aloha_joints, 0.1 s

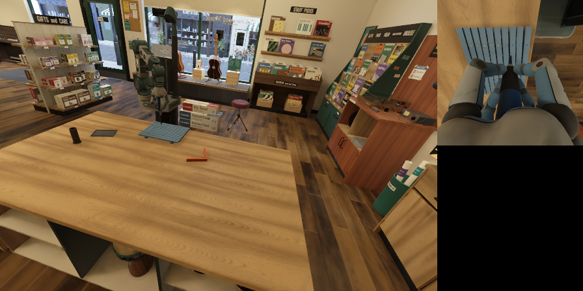R joints -7 -51 -6 128 1 58 -79, 372 245 186, 0 -1 -100, -72 70 -1, 25, tips 0 -23 156, 23 0 155, 0 22 156, -21 0 156. Torso joints 554. Base. Camera 1580 959 695, -84 -16 -51, -24 96 10
[-0.115, -0.886, -0.099, 2.233, 0.009, 1.014, -1.382, 0.16, 0.000, -0.023, 0.156, 0.023, 0.000, 0.155, 0.000, 0.022, 0.156, -0.021, 0.000, 0.156, 0.554, 0.000, 0.000, 0.000]

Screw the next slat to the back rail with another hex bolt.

[-0.079, -0.908, -0.158, 2.300, 0.009, 1.007, -1.397, 0.07, -0.001, -0.008, 0.149, -0.003, -0.002, 0.140, -0.007, -0.001, 0.143, 0.007, -0.002, 0.138, 0.554, 0.000, 0.000, 0.000]
